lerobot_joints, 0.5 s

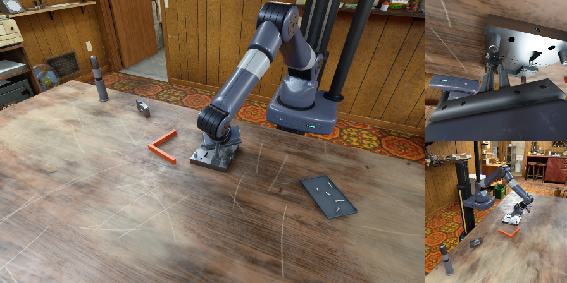R joints 16 62 58 -11 94 -43, 490 -163 802, -59 -2 -81, 41 -87 -27, 13. Torso joints 430. Base. Camera 1113 52 1318, -74 -32 -60, -41 91 2
{"j1.pos": 15.8, "j2.pos": 62.3, "j3.pos": 58.5, "j4.pos": -10.5, "j5.pos": 93.9, "j6.pos": -42.9, "grip.pos": 11, "t1.pos": 430.0, "forward.pos": 0.0, "left.pos": 0.0, "turn_left.pos": 0.0}

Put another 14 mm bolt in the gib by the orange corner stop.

{"j1.pos": 11.4, "j2.pos": 51.4, "j3.pos": 68.7, "j4.pos": -3.4, "j5.pos": 82.6, "j6.pos": -32.1, "grip.pos": 11, "t1.pos": 430.0, "forward.pos": 0.0, "left.pos": 0.0, "turn_left.pos": 0.0}
